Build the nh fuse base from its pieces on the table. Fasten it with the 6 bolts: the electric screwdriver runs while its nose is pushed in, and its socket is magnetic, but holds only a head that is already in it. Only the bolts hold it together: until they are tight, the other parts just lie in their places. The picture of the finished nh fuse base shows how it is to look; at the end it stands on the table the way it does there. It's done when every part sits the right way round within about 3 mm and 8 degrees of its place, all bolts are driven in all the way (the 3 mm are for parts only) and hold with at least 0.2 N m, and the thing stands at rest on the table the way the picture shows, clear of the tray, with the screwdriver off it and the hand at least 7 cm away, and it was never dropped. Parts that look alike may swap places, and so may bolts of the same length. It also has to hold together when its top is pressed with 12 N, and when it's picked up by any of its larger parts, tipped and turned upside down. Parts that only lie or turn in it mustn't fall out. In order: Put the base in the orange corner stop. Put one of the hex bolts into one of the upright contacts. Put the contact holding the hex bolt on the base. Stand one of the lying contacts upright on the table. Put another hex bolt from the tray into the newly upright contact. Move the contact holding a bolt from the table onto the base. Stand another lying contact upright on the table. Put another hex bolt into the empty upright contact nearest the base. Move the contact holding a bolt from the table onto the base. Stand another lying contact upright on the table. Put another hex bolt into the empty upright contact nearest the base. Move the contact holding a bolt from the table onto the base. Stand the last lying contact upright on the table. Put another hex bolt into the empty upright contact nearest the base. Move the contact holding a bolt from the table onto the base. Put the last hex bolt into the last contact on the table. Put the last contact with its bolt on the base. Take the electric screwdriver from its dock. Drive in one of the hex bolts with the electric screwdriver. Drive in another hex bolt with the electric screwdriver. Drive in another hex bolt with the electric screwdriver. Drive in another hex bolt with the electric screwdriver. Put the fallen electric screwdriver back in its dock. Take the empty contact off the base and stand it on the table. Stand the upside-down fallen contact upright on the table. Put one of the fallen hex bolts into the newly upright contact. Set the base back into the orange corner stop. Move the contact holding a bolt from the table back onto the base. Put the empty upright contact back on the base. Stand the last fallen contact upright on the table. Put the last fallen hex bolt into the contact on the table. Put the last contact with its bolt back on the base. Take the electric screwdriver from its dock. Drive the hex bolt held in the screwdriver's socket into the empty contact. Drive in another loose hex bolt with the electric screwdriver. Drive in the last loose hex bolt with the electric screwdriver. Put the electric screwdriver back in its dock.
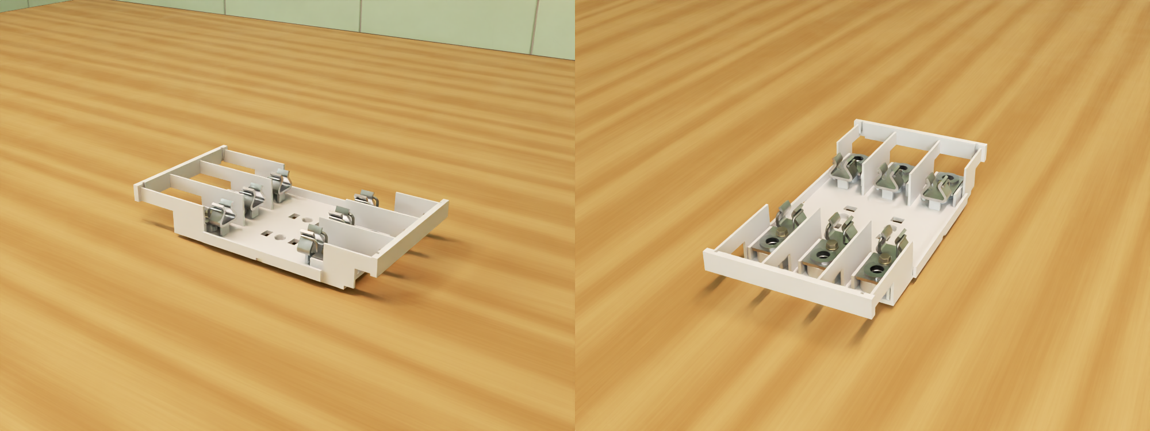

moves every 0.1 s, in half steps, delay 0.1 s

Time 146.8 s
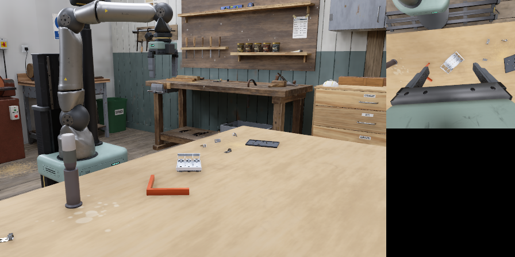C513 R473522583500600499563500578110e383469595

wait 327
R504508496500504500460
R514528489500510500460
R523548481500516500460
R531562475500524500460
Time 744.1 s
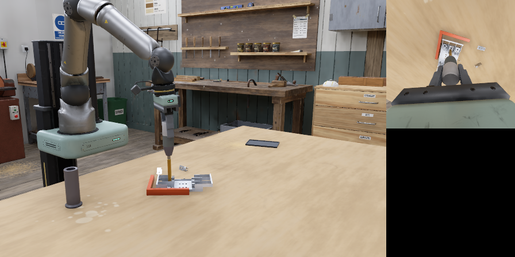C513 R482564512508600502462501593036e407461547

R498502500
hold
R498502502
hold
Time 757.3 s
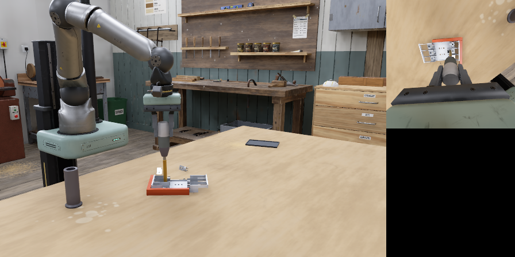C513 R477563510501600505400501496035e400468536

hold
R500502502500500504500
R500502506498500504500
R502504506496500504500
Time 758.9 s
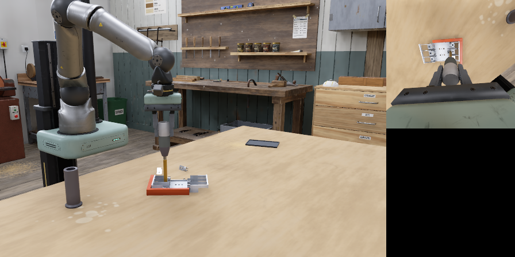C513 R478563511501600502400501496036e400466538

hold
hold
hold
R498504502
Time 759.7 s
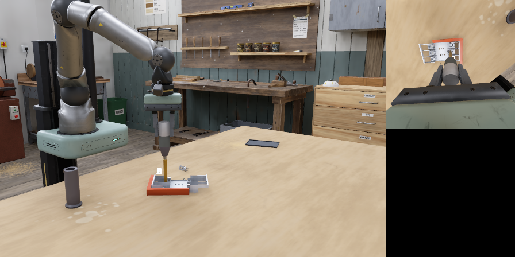C513 R478564511501600502400501496036e400466538

hold
hold
hold
R500506502
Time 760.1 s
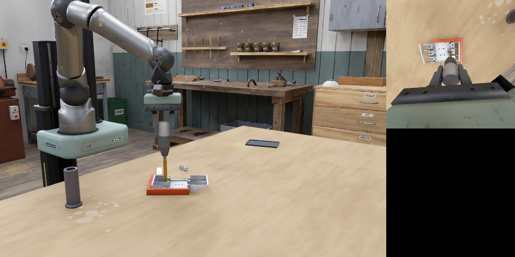C513 R478563511501600502400501496036e400466538

R500502502
hold
hold
hold
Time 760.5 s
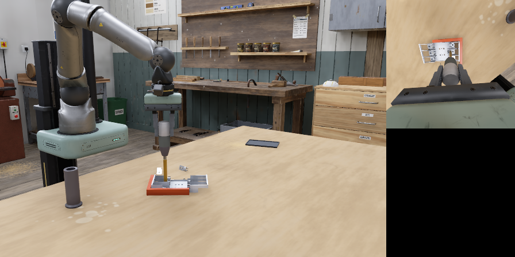C513 R478564511501600502400501496036e401466538

hold
R498502502
hold
hold
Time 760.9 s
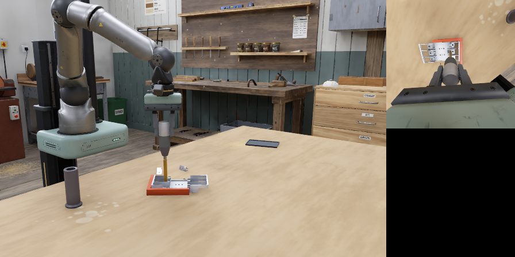C513 R478563511501600502400501496035e400466538

hold
hold
hold
hold
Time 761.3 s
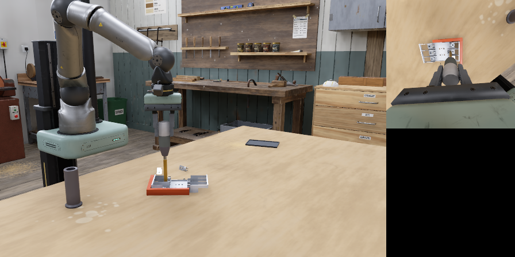C513 R478563511501600502400501496036e400466538

hold
hold
hold
hold
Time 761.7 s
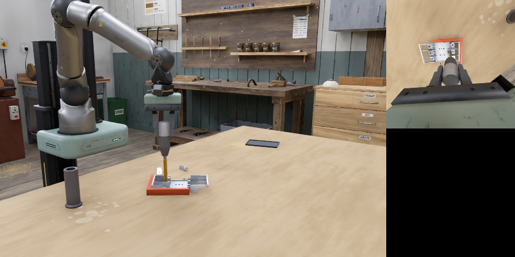C513 R478563511501600502400501496035e400466538

hold
hold
hold
hold
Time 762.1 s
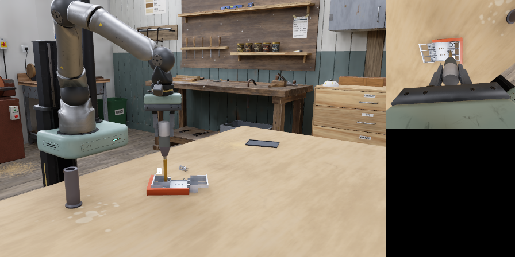C513 R478563511501600502400501496035e400466538

hold
hold
hold
hold
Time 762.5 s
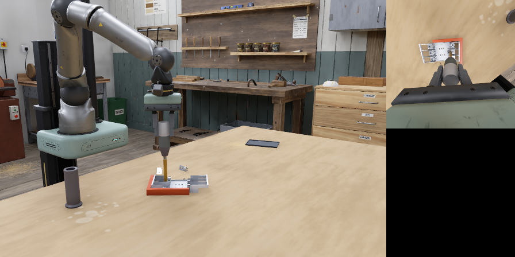C513 R478563511501600502400501496036e400466538

hold
hold
hold
hold
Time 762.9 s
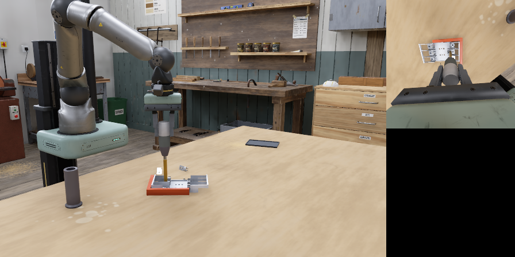C513 R478563511501600502400501496036e400466538

hold
hold
hold
hold
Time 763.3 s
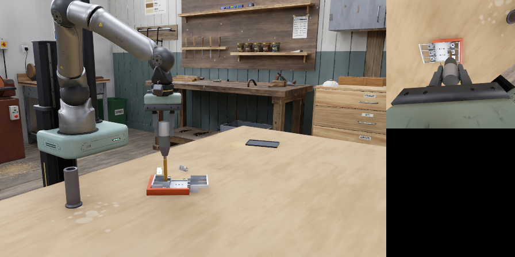C513 R478563511501600502400501496036e400466538

hold
hold
hold
hold
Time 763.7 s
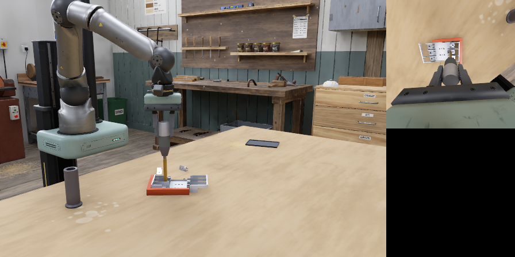C513 R478563511500600503400501496036e400467537

hold
hold
hold
hold
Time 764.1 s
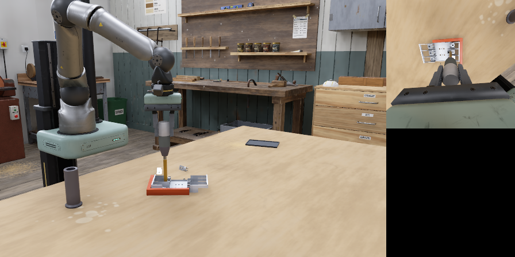C513 R478563511501600502400501496036e400466538

hold
hold
hold
hold
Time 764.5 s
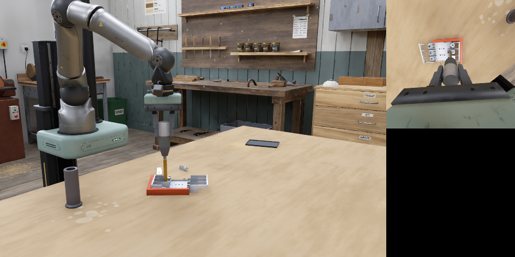C513 R478563511501600502400501496036e400467537

hold
hold
hold
hold
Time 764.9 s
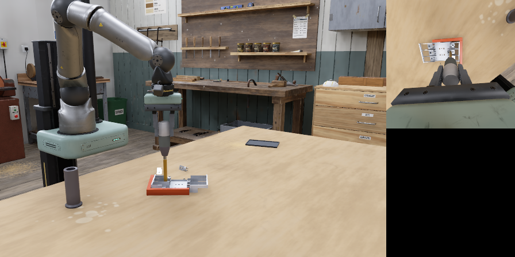C513 R478563511501600503400501496036e400467537

hold
hold
hold
hold
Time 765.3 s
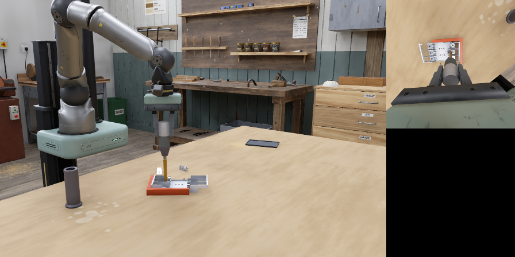C513 R478564511501600502400501496036e400466538

hold
hold
hold
hold
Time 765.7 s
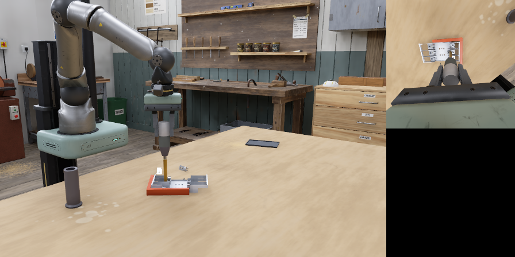C513 R478563511501600502400501496036e400466538

hold
hold
hold
hold
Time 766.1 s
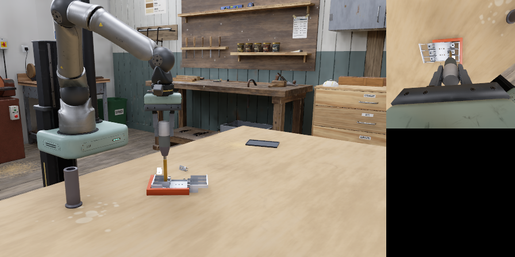C513 R478563511501600502400501496036e400466538

hold
hold
hold
hold
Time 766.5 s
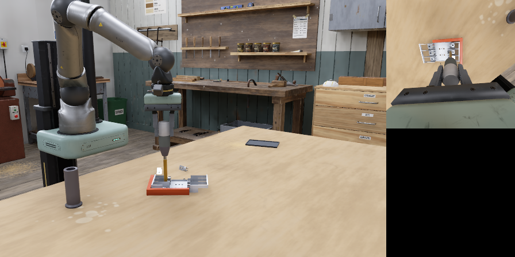C513 R478563511501600502400501496036e400466538

hold
hold
hold
hold
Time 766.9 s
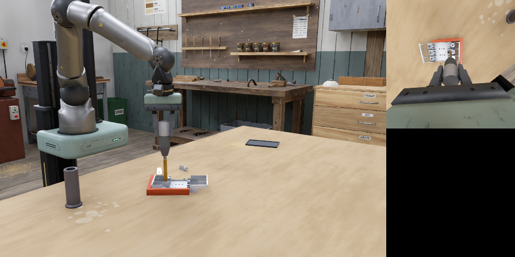C513 R478563511501600502400501496036e400466538

hold
hold
hold
hold
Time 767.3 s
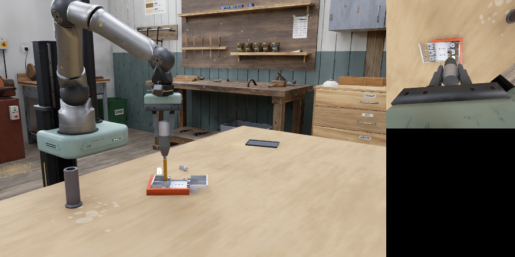C513 R478564511501600502400501496035e400466538

hold
hold
hold
hold
